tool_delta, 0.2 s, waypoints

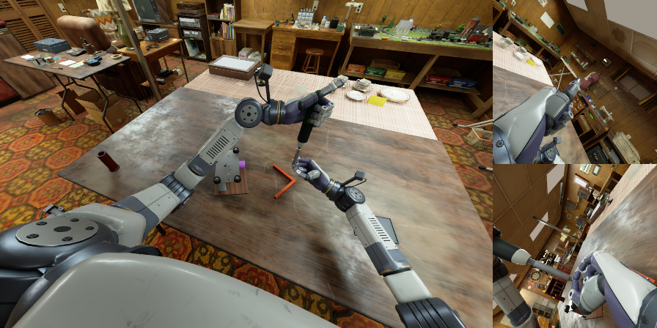R 160 469 392, -98 -21 1, -1 6 100, 0, tips 17 40 106, 19 54 107, 6 45 63, -10 43 56, -22 42 51. L 224 237 350, 80 6 -60, -60 4 -80, 0, tips 65 -95 80, 23 -36 61, 5 -31 62, -11 -28 59, -28 -41 72. Base. Head 22 49. Camera 653, 0 76 65, 100 0 0

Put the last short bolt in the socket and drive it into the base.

R503499501510499503500t502511493i502489492m500500501r500499501l500500500 L498503500494501500500t500500500i499497498m500495494r500496495l500500498 B500500500 E499500
